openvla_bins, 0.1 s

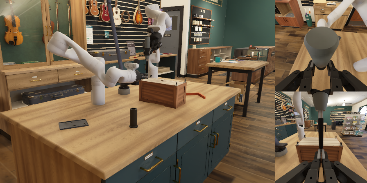R 45 -100 1341, 57 -9 82, 82 14 -55, 2. L 65 -249 1335, -40 78 -48, -85 -12 51, 30. Camera 464, 1 -97 -24

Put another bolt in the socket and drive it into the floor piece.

128 128 128 128 128 128 5 128 129 128 128 128 128 0
